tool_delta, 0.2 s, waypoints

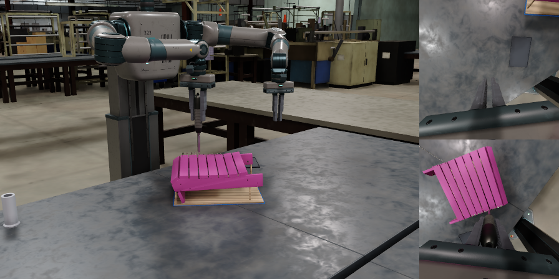R -48 333 1670, 0 100 2, -90 -1 43, 30. L 305 402 1975, 0 100 0, -97 0 -24, 12. Base. Camera 582, 0 24 97, 100 1 0

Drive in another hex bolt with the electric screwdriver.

R502498502501502501470 L501500500500500500500 B500500500
